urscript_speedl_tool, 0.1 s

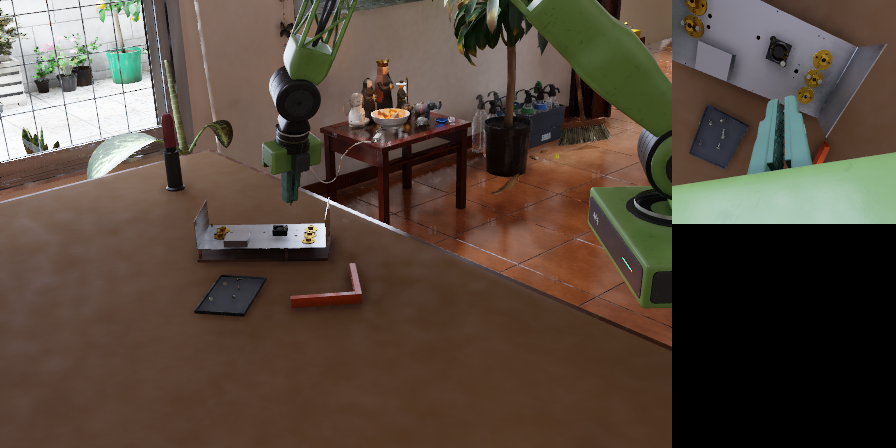R -121 606 1550, -11 98 16, 84 0 55, 5. Base. Camera 725, -2 39 92, 100 4 0

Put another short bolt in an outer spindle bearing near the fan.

speedl(in_tool([0.033, 0.132, 0.123, 0.04, -0.47, 0.16]), a=5)
rq_move(255)
set_base([0.000, 0.000, 0.00])
